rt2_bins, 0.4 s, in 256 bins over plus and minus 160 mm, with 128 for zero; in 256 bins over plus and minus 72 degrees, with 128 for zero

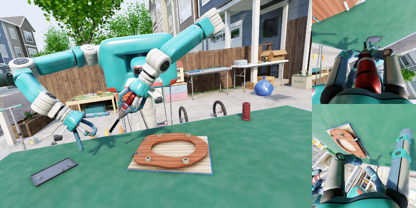R 409 -224 129, -7 70 -71, -99 -10 0, 16, tips 0 -15 111, 92 0 113, 0 15 111, -94 0 111. L 438 -82 220, -12 -65 -75, 98 7 -21, 28, tips 0 23 122, 17 0 122, 0 -17 122, -24 0 122. Base. Camera 1055 -23 382, -96 8 -25, 12 99 -12

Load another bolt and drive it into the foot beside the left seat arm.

0 128 127 128 128 128 128 222 128 128 128 130 128 127 128 128 128 128 128 128 146 144 127 152 95 72 230 128 128 128 128 128 128 128 128 128 128 128 128 128 128 128
